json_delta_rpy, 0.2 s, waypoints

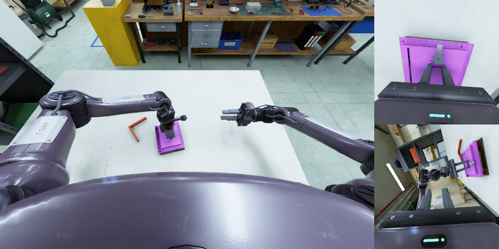R 454 -176 260, 0 100 0, -23 0 -97, 26. L 442 98 68, 0 0 -100, -97 -24 0, 25. Base. Head 0 60. Camera 122 -2 749, 50 0 -87, 0 -100 0

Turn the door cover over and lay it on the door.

{"right": {"position": {"x": 0.3, "y": 0.0, "z": -0.1}}, "left": {"position": {"x": -0.1, "y": 0.2, "z": -0.7}, "grip": 0.31}, "base": {"forward": -0.1, "left": 0.0, "turn_left": 0.0}, "head": {"pan": 0.0, "tilt": 0.1}}
